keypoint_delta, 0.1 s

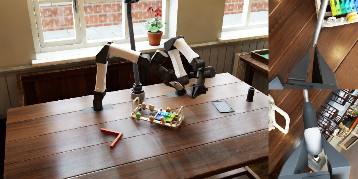R 251 734 1541, 71 46 -52, 66 -71 27, 34. L 357 842 1608, -25 70 -66, -72 32 62, 9. Camera 952, 0 44 90, 100 1 0

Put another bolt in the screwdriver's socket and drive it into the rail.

R500500500506493503493508498 L508492507504503500503502500
